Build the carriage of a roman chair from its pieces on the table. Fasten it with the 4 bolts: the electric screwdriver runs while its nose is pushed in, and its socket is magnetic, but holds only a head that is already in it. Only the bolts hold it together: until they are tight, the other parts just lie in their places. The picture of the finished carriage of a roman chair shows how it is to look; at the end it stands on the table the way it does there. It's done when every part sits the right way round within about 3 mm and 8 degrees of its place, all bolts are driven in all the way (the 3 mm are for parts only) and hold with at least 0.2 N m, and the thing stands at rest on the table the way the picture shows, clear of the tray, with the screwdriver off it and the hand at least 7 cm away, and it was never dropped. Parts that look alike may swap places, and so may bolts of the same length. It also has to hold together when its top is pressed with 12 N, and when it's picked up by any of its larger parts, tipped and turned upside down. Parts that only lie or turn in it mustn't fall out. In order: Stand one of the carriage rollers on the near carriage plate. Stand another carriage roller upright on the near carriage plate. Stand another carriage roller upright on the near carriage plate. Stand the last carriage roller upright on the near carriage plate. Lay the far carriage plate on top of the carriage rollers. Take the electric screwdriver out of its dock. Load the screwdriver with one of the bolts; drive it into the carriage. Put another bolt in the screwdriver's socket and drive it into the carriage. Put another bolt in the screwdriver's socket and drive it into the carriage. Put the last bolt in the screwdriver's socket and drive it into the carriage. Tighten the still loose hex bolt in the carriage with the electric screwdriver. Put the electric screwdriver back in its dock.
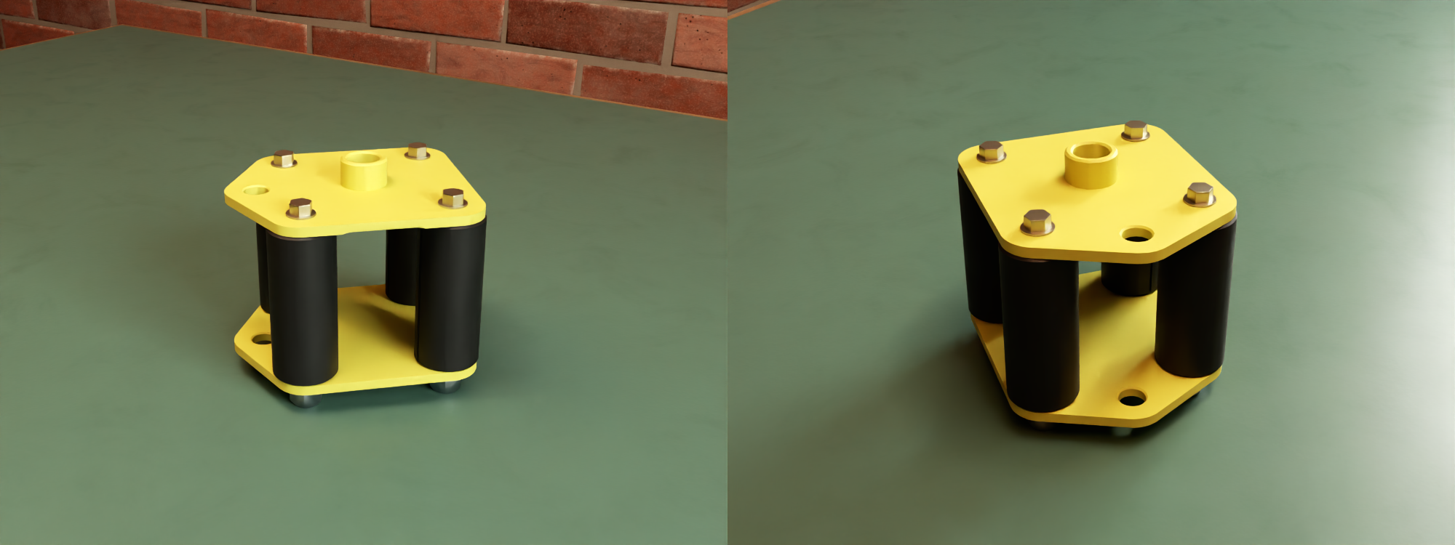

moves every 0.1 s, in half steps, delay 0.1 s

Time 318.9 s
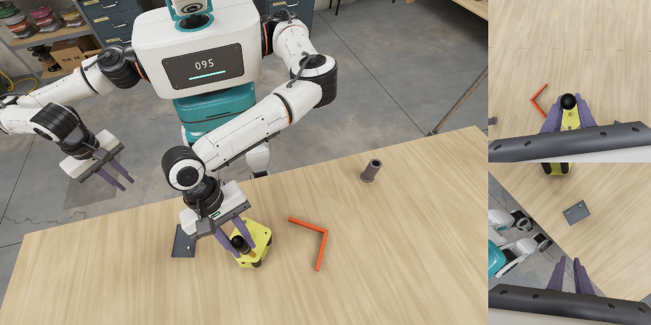C556 R399648332501600501437501422020e334600365 L488646283527592471412511453029e532582347

L507496504496500507500
L507498504497500506500
L507500504497500506500
L507498504497500506500
L506498506497500506500
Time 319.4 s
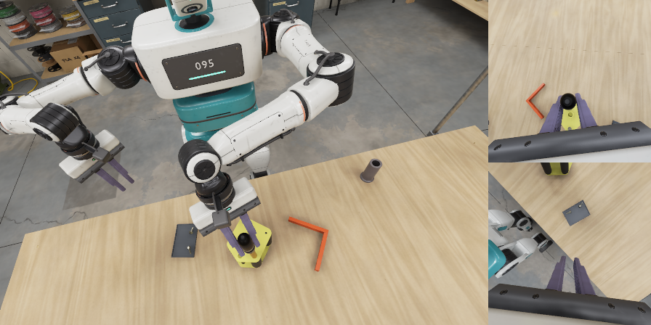C556 R399648332501600501437501422020e334600365 L490646285521592468412504453029e539582348

L506502503497500506500
L504504502
L501506501
L499506501
L501508501500498500500
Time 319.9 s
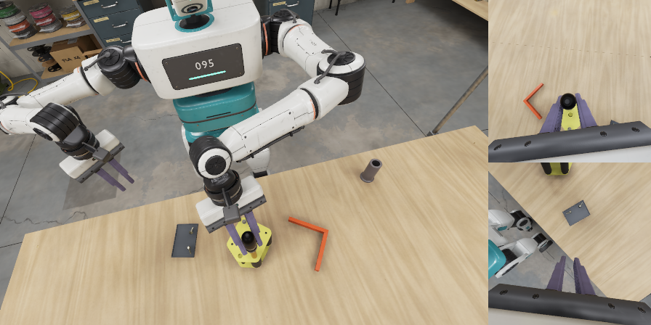C556 R399648333501600501437501422020e334600365 L491647285518592466412500453029e542582348

L503510500
L501510499
L500510500
hold
hold
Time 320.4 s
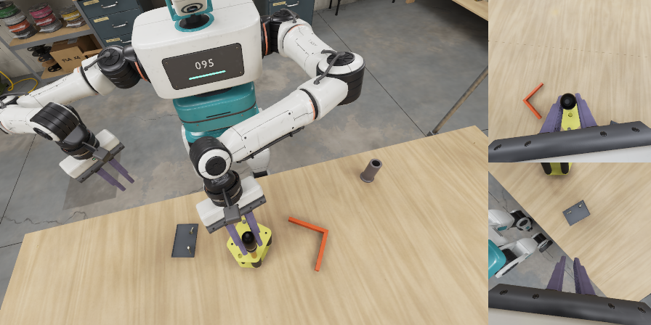C556 R399648333501600501437501422020e334600365 L491647285518592466412500452029e542583348

L500510500
hold
L501510501
L501510501
L501512501
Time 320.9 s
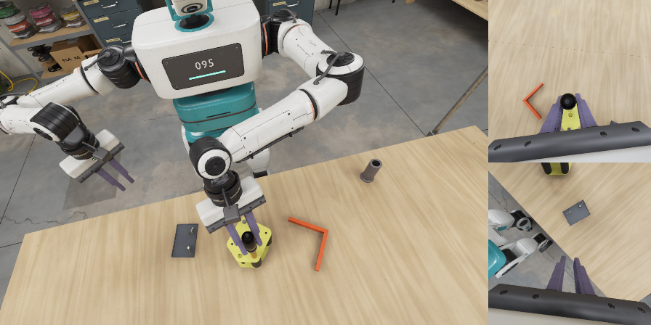C556 R399648333501600501437501422020e334600365 L491647285518592466412500452029e542583348

hold
hold
hold
L501512501
L500512500
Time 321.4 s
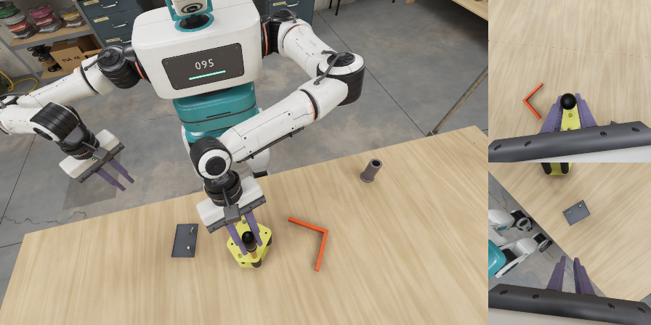C556 R399648333501600501437501422020e334600365 L491648285518592466412500452029e542583348

hold
L500512500
hold
hold
hold
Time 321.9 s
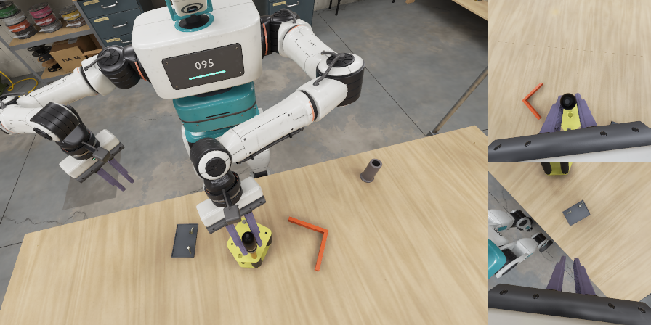C556 R399648333501600501437501422020e334600365 L491648285518592466412500452029e542583348

hold
L501510499
L501512499
hold
L501512501
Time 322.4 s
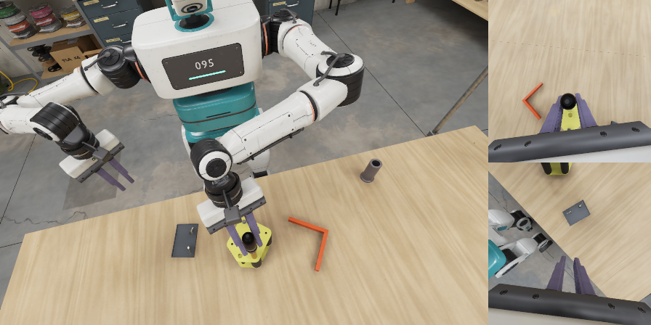C556 R399648333501600501437501422020e334600365 L491649285518592466412500452029e542584348

hold
hold
hold
hold
hold
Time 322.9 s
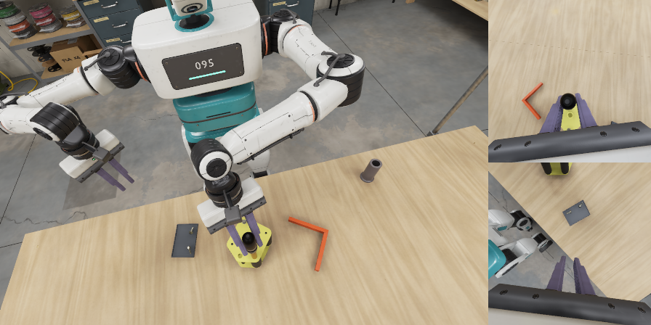C556 R399648333501600501437501422020e334600365 L491649285518592466412500452029e542584348

hold
hold
hold
hold
hold
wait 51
